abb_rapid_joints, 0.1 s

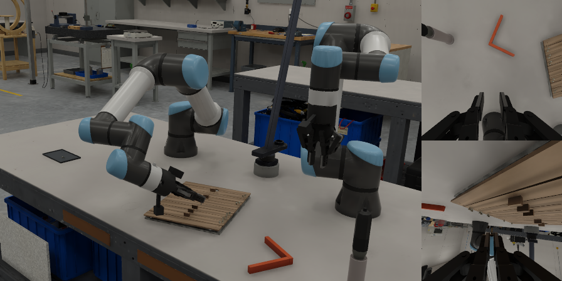R joints 23 52 59 62 48 22, 521 102 90, -78 39 -49, -38 -92 -12, 6. L joints -25 -25 120 96 90 -25, 399 432 271, 1 1 -100, 0 -100 -1, 28. Camera 1555 1042 698, -72 -62 -29, -66 75 3
T_ROB_R: MoveAbsJ [23.3,52.1,59.0,61.8,47.7,22.2], vmax, fine, tool0;
T_ROB_R: g_MoveTo 5.9;
T_ROB_L: MoveAbsJ [-24.6,-24.9,120.4,95.7,90.2,-24.7], vmax, fine, tool0;
T_ROB_L: g_MoveTo 27.7;

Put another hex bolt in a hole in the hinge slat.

T_ROB_R: MoveAbsJ [26.5,61.2,43.7,51.2,45.7,23.1], vmax, fine, tool0;
T_ROB_R: g_MoveTo 0.3;
T_ROB_L: MoveAbsJ [-24.8,-24.9,120.4,95.7,90.1,-24.8], vmax, fine, tool0;
